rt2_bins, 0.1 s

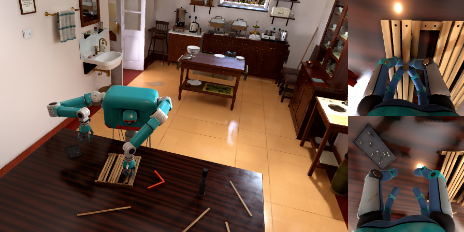R 353 -270 929, 0 1 -100, 71 70 0, 50, tips 0 -31 123, 32 0 123, 0 32 123, -32 0 123. L 545 82 803, 5 0 -100, 69 -72 4, 13, tips 0 14 121, 14 0 121, 0 -13 121, -12 0 121. Base. Camera 1917 357 2069, -87 0 -49, -5 100 8

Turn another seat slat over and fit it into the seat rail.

0 128 128 128 128 128 128 154 128 128 128 128 128 128 128 128 128 128 128 128 128 128 128 128 128 128 236 128 128 128 128 128 128 128 128 128 128 128 128 128 128 128
